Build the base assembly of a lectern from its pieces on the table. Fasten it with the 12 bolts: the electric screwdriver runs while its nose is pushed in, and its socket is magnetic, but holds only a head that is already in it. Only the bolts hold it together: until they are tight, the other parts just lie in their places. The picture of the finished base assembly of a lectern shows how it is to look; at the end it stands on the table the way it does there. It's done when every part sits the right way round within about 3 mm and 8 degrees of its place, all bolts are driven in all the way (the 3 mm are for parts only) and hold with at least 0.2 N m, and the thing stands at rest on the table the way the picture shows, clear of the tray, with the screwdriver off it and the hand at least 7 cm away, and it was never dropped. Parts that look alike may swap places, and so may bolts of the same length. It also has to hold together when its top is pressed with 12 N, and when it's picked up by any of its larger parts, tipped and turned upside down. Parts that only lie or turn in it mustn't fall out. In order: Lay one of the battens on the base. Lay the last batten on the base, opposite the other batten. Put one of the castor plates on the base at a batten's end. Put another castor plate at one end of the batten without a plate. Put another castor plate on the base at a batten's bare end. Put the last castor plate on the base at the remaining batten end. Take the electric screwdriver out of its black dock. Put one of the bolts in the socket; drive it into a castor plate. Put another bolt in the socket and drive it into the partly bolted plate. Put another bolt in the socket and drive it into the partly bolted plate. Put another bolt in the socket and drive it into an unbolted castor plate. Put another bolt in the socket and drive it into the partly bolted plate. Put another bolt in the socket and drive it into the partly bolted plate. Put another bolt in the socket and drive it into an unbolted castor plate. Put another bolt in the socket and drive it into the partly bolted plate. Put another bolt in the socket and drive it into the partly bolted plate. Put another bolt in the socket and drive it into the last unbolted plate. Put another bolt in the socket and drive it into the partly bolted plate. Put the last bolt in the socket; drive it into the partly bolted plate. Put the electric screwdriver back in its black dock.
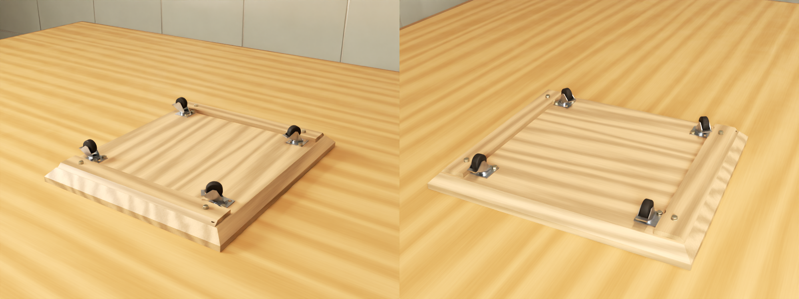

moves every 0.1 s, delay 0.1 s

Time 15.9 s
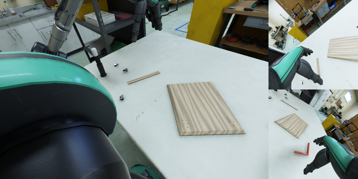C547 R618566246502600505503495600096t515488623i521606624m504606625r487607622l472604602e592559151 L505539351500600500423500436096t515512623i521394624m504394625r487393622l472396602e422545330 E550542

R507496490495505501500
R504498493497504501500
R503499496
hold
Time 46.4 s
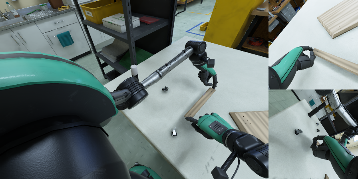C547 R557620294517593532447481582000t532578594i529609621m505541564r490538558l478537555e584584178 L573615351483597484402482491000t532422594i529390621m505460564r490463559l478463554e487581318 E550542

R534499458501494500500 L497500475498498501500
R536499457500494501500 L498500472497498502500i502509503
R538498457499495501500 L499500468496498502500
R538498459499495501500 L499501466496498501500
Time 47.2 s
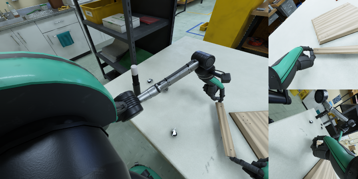C547 R583622260509594534432481571000t532578594i528606622m505541564r490538558l478537555e589561148 L573618329483595475404478483000t532422594i527392623m505460564r490463559l478463554e482590311 E550542

R506517496500501500500i495505498 L501518491i505506502
R502515500i495506498 L500516495499501500500i505506501
R500511501i496507498 L500512496i506505501
R500507502i496506498 L499508496i506505501
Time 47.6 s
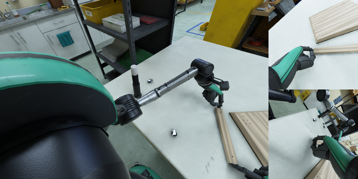C547 R584629258509594533432481571000t532578594i528608622m505541564r490538558l478537555e588563148 L573624327483595474404478483000t532422594i528392622m505460564r490463559l478463554e481592308 E550542

R501503502i496507497 L500504497i506504501
R501501502 Li506504501
Li505503500
hold
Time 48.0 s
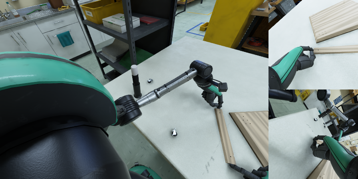C547 R584630258509594533432481571000t532578594i528611621m505541564r490538558l478537555e588563148 L573625328484595474404479483000t532422594i529392622m505460564r490463559l478463554e481592308 E550542

Ri496504499 Li505502500
Ri496503499 Li505503501
R501499502
R501499500i496502499 L501502498i504503501
R500499498 L501501500
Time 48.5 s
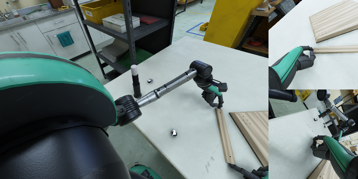C547 R584630258509594533432481571000t532578594i528612621m505541564r490538558l478537555e588563148 L573625328484595474404479483000t532422594i530391621m505460564r490463559l478463554e481592308 E550542

R500499497i496501500 L502501502
R499497495 L502498504
R497494493 L503494506i502501500
R497488493i501499500 L503486506i499499500
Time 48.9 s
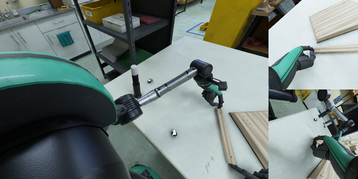C547 R584629256509594534433481572000t532578594i525613620m505541564r490538558l478537555e588560146 L573625329482595474404478484000t532422594i533393622m505460564r490463559l478463554e482590309 E550542

R498481494i504498501 L503478505i496497499
R499483496i504498501 L501482503
hold
Ri501499500 L500499500i499499500
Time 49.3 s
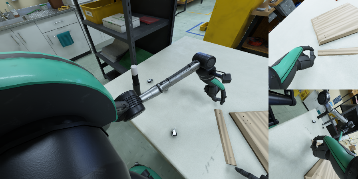C547 R583623254510594534433481572000t532578594i528611621m505541564r490538558l478537555e588557143 L574618331482595474404478485000t532422594i530391621m505460564r490463559l478463554e484588311 E550542

hold
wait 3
E499500
E487502
E460508
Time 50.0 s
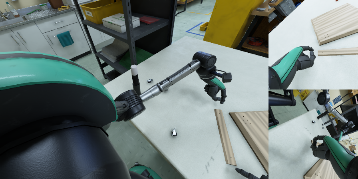C547 R583623254509594533433481572000t532578594i529610621m505541564r490538558l478537555e588557144 L574618331482595474404478484000t532422594i529390621m505460564r490463559l478463554e484588311 E550542

E426515
E395521
E375525
E369526
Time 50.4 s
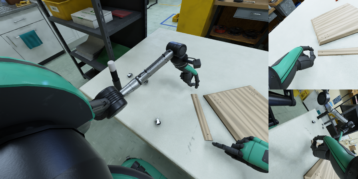C553 R571621281498594535414481547000t532578594i529610621m505541564r490538558l478537555e610555177 L538616351491595470414478455000t532422594i529390621m505460564r490463559l478463554e459587303 E532546

E381524
E407519
E443511
hold
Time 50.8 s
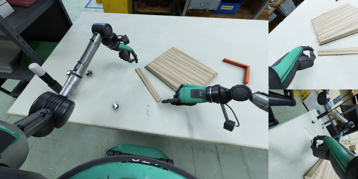C560 R538619310482594530402481501000t532578594i529610621m505541564r490538558l478537555e621553237 L476614357506595469445478420000t532422594i529390621m505460564r490463559l478463554e428584278 E503551

hold
hold
hold
hold
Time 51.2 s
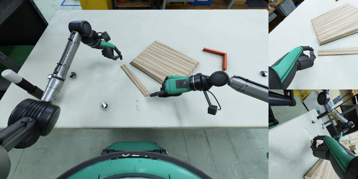C560 R533619313480594529402481495000t532578594i529610621m505541564r490538558l478537555e621553245 L469614355508595470450478416000t532422594i529390621m505460564r490463559l478463554e426584274 E500552

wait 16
R500499500499501500500
R501498499498505501500 L500501498503500500500
R503497498496511501500 L499502497507499500500
R505497497493517502500 L499503495510498499500
R506497497491522503500 L500504494512498499500
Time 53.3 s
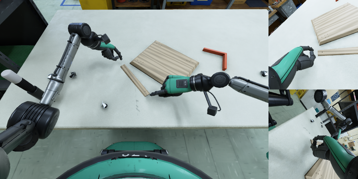C560 R534618312483595526402480507000t532578594i529610621m505541564r490538558l478537555e622550243 L468615355509597476451484415000t532422594i529390621m505460564r490463559l478463554e424587269 E500552

R506497497491524503500 L500505494513498499500
R506496496490524502500 L500505495514498499500
R506496496490524503500 L500505494514498499500e497513472
R507496496491523503500 L500505494513498499500
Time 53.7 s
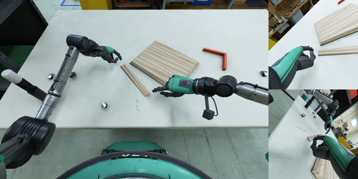C560 R537617311487598518412480543000t532578594i529610621m505541564r490538558l478537555e624545240 L469617353511599496453502412000t532422594i529390621m505460564r490463559l478463554e421593258 E500552

R506497497493518502500 L500505495510498499500
R504497499495513502500 L500504497507498500500
R502499500497507501500 L500502499504499500500
R501500501
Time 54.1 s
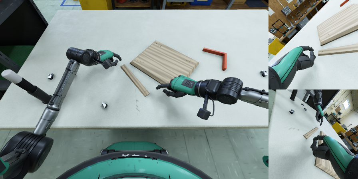C560 R539616309487598512426482565000t532578594i529610621m505541564r490538558l478537555e624543238 L469619352511599510456514411000t532422594i529390621m505460564r490463559l478463554e420595251 E500552

hold
hold
hold
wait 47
R499500498500502500500 L499500500500501500500
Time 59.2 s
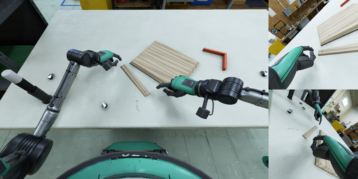C560 R539616310487599512426483565000t532578594i529610621m505541564r490538558l478537555e624543238 L469619352511599511456515412000t532422594i529390621m505460564r490463559l478463554e420595251 E500552

R495502495500506500500 L498501502500505499500
R491505491500511500500 L496502505500511499500
R486506488500517500500e497515499 L495504508500517498500
R484507486500522500500 L493506510499520498500
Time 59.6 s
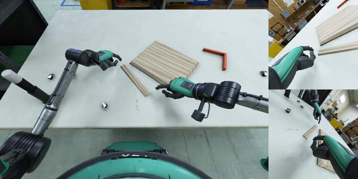C560 R537617307489599513435483574000t532578594i529610621m505541564r490538558l478537555e624547238 L468619354513599509446515417000t532422594i529390621m505460564r490463559l478463554e417593255 E500552

R482507485500524500500 L492506511499521497500
R482507485500524500500 L492506511500522497500
R483506485501524499500 L492506510500522497500
R483507484501524499500 L493505510500521497500
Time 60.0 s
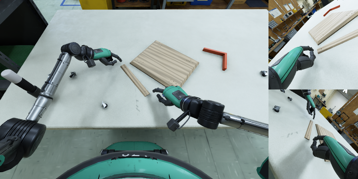C560 R530620301493599516464483592000t532578594i529610621m505541564r490538558l478537555e617564235 L465622358519598503423517438000t532422594i529390621m505460564r490463559l478463554e416587265 E500552

R482507484500524500500 L493506510500521497500
R484508486500522499500e465544492 L494506508500519497500
R488509490500515499500 L496506505500512498500
R493508495500508499500 L499506501
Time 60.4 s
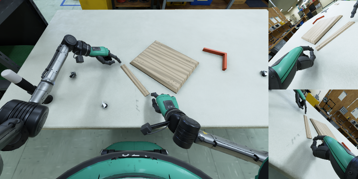C560 R523623295499598518496482598000t532578594i529610621m505541564r490538558l478537555e605581232 L462625362524597497410521463000t532422594i529390621m505460564r490463559l478463554e420581275 E500552

R497508498 L500506499500501501500
R499506500 L501504499
R500505501 L501503500
R500504500 L500503500
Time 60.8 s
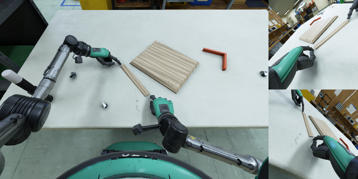C560 R522627295501598518501482598000t532578594i529610621m505541564r490538558l478537555e602583231 L462627362523597496409520465000t532422594i529390621m505460564r490463559l478463554e420581276 E500552

R500502500
hold
R500501500499500500500i500499501
Ri500498501
hold
Li499502500
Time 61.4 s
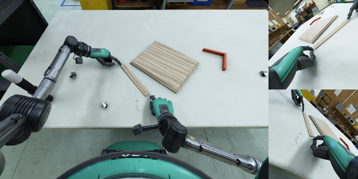C560 R522627295500598518501482598000t532578594i529611621m505541564r490538558l478537555e602583231 L462628362524597496409521465000t532422594i529389621m505460564r490463559l478463554e420581276 E500552

R500501501
R499500501 L501499499i499502501
R499499501i500498501 Li499503501
R499498502 L501499498
R498498503 L502499497i500502501
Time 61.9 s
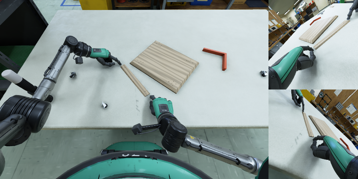C560 R522626295501598518501482598000t532578594i528609622m505541564r490538558l478537555e602584231 L462627361523597496409521464000t532422594i528391621m505460564r490463559l478463554e420581275 E500552

R497499504 L502499497
R497500504i501500499 L502500497i501501501
R497500504 L503500497i501500500
R498500503 L502500497
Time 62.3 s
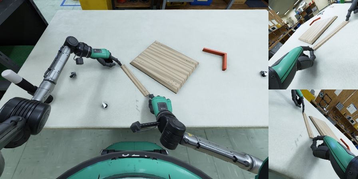C560 R520626297501598518501482598000t532578594i529608622m505541564r490538558l478537555e600585233 L463627360523597496409520464000t532422594i528392622m505460564r490463559l478463554e420582274 E500552

R499499502 L502500497i501499500
R499499501i500501500 L501500498
Ri500502500 Li502499500
hold
Li503498499
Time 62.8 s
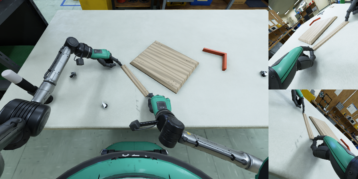C560 R520626297501598518501482598000t532578594i528607622m505541564r490538558l478537555e600585233 L464627359523597496409520464000t532422594i528391622m505460564r490463559l478463554e419583273 E500552

Ri501504499
hold
Ri501505498 Li503498499
R500501501502500502500 L501501499498501498500
R500502501504500503500i502505498 L501501499495501496500i504498498
R500502501506500504500i502506498 L501500499494501496500
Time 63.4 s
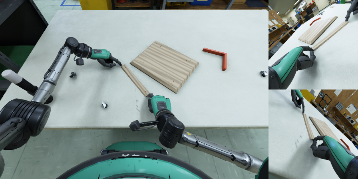C560 R520626297499598519501481598000t532578594i527607622m505541564r490538558l478537555e601585232 L464627359525597494409522464000t532422594i528390622m505460564r490463559l478463554e420582274 E500552

R499501501506500504500i503506497 L502499500494501496500
R499500500505499504500i503507497 L502499499494501496500i504499499
R499499500504499503500 L502497499495501496500i504500500
R499498500503499502500i504507497 L502496498
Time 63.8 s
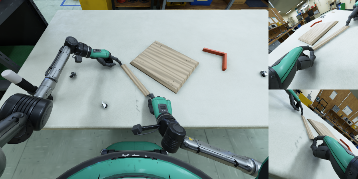C560 R520627297494596527502473596000t532578594i527608622m505541564r490538558l478537555e603583229 L464627359531594486411523461000t532422594i528391621m505460564r490463559l478463554e422580277 E500552

R500497501i504508497 L502496499i504500500
R500497501 Li505500500
hold
R499499501500500500500i504507496 Li505499500
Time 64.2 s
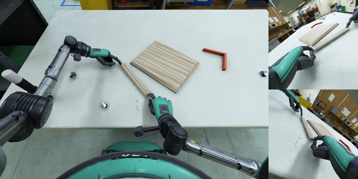C560 R520626297493596529502471596000t532578594i528609622m505541564r490538558l478537555e603582229 L464626359532593485411524461000t532422594i528392622m505460564r490463559l478463554e422579278 E500552

Ri504507496
Li506497499
Ri504506497 Li506496499
Ri504506498
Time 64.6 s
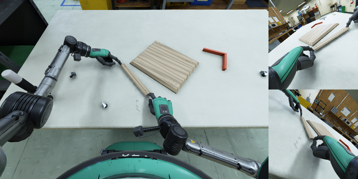C560 R520626297493596529503471596000t532578594i528609621m505541564r490538558l478537555e603583229 L464626359532593485411524461000t532422594i528391622m505460564r490463559l478463554e422579278 E500552

Ri504506498 Li506497499
Li506496498
Ri504508497
Ri504509497
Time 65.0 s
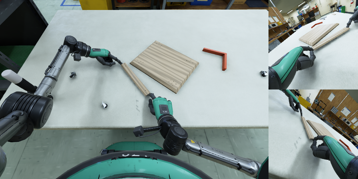C560 R520626297493596529503472596000t532578594i529608622m505541564r490538558l478537555e603583229 L464626359532593485411524460000t532422594i529387621m505460564r490463559l478463554e422579278 E500552

Ri504510496
Li506499499
Li506500499
Ri504510495 L502500498500502500500
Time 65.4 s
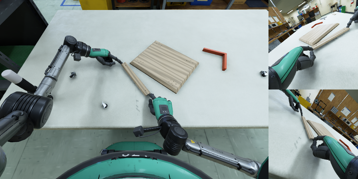C560 R520626297493596529503472596000t532578594i529609622m505541564r490538558l478537555e603583229 L464626359532593485412524460000t532422594i529386620m505460564r490463559l478463554e422579278 E500552

Li507500499
L502499497i506502500
R502494504501498500500 L500495494500501500500i506503500
R506489507501496501500 L497489491500500500500i506503500
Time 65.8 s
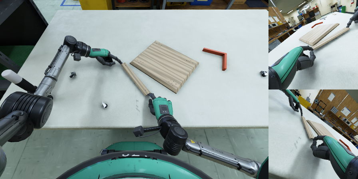C560 R520626297493596529503472596000t532578594i529609621m505541564r490538558l478537555e604582229 L464626359533593485412524460000t532422594i528389621m505460564r490463559l478463554e421580277 E500552

R514485512501494502500 L496485487500498500500
R522484516502493502500 L498484483499497500500i506501500
R529487520502492502500 L503487480499497499500i507501500
R533490522502491502500i505509496 L509490480500497499500
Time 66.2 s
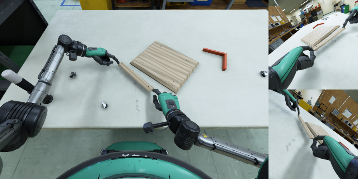C560 R528620302488595530496469595000t532578594i528610621m505541564r490538558l478537555e615569231 L462619354533593486414524454000t532422594i528395622m505460564r490463559l478463554e415584269 E500552

R535493522501491503500i506509496 L514494481500496500500i507497499
R536495521501491504500i507508496 L517496481500496500500i506494498
R536495522501491504500i507506497 L519495480500496500500i506491497
R535496523500490504500i507505497 L521494478500496500500i505490497
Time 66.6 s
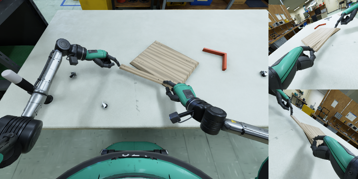C560 R543618312481593530487467594000t532578594i528615619m505541564r490538558l478537555e624547233 L466617346534593489418524448000t532422594i530399623m505460564r490463559l478463554e413589259 E500552

R532496524500490504500i507503498 L522495478500496500500i505489497
R530497524500491505500i507500499 L524495478500496500500i504488496
R529497524499491505500i508501499 L526496478500496499500i504488496
R528497523498490505500i508500499 L527496479500496499500i504487495
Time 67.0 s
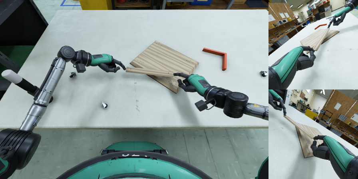C560 R557617322471592527479466592000t532578594i528615619m505541564r490538558l478537555e626537234 L475615337534594492422523441000t532422594i531396623m505460564r490463559l478463554e413593251 E500552

R520497517499492503500i508500500 L522497484500496499500i503486495
R510498509499495501500i507499500 L516498490i503485494
R504498504499496501500i507498500 L511498493500499500500i502485494
R503498504i507497501 L510498494
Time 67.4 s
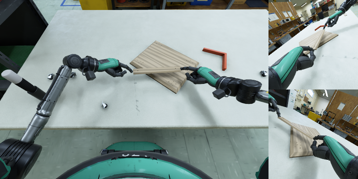C560 R565616329465591524474467591000t532578594i528614620m505541564r490538558l478537555e626537235 L482614332535593494426524437000t532422594i530392622m505460564r490463559l478463554e414594246 E500552

R503499503500496500500i508497501e500496506 L510498495500500500500i503487493
R503499503500495499500e500495506 L511498495500500500500
R503500503499495500500 L511499494500500500500i504488493e506502496
R503499504499495500500 L511497494501499499500i504490494
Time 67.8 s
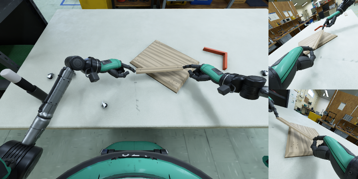C560 R568616332464591523472466590000t532578594i528610622m505541564r490538558l478537555e626536236 L485614330535594495427524436000t532422594i528389621m505460564r490463559l478463554e415595245 E500552

R504505502498495500500i508500499 L512502492i504491495
R512497511498493500500e499499509 L522496490500498500500
R520498518498490500500i508500499 L534498484499496500500
R524497522498489500500 L542497481500495500500i504491496
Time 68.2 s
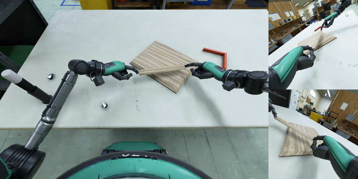C560 R574615336463591519467468589000t532578594i529610621m505541564r490538558l478537555e625537240 L491614326536593496429524433000t532422594i529388620m505460564r490463559l478462554e419597241 E500552

R525500521497489499500 L545498481500495500500i504491496
R525498523497490499500 L548497483501495500500i504491496
R526499522497490499500 L551498484501495500500i503491496e528509499
R526500521497489499500i507498500e490508531 L553498485500494500500e520505509
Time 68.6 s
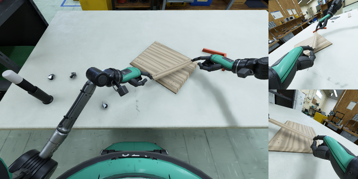C560 R586614346461592511457472586000t532578594i530612620m505541564r490538558l478537555e623541249 L510614318536593498435524428000t532422594i531390621m505460564r490463559l478462554e429601238 E500552

R525501521497489499500i506497501 L552499487500494500500i501491496e514500517
R520502519498491499500i506496501 L546503490501495500500i500490496e511497518
R514509513498492498500 L537509492501496500500e508498516
R506514506i505495501 L522514495i500490496e500498514
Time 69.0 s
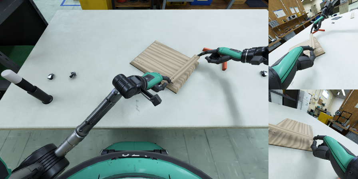C560 R597615354461592503448476582000t532578594i530612621m505541564r490538558l478537555e616544262 L530615312535594501440523423000t532422594i530391621m505460564r490463559l478462554e434600245 E500552

R500516501 L509515500500499499500i500489496e493497511
R498514498i504496501 L502512502
R497510497 L501508501
R497506497 L501504501
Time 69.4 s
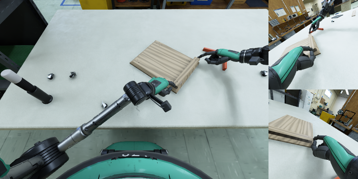C560 R599620356462592501446477581000t532578594i530610621m505541564r490538558l478537555e614547265 L533621311535594501442523422000t532422594i529391622m505460564r490463559l478462554e432599247 E500552

Li500492496
Ri504496502
hold
Li501489494
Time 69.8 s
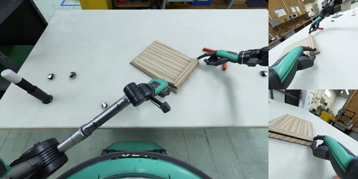C560 R599621356462592501446477581000t532578594i530610622m505541564r490538558l478537555e614547265 L533622311536593502442524422000t532422594i528392622m505460564r490463559l478462554e432599246 E500552

Li502488494
Ri504498500 Li502487494
Ri504499500
Li502488494
